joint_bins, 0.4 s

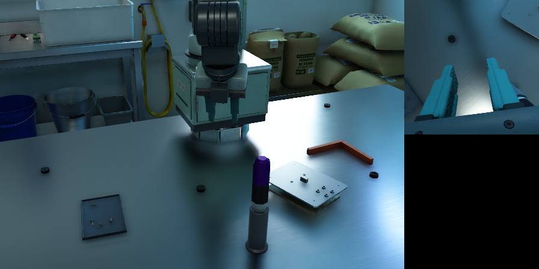R joints 16 40 -7 89 8 75 4, 427 -170 1018, -35 20 -92, 50 87 0, 38. Camera 1160 -483 1364, -84 30 -44, 34 94 -1

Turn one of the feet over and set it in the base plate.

139 175 130 116 125 150 113 103
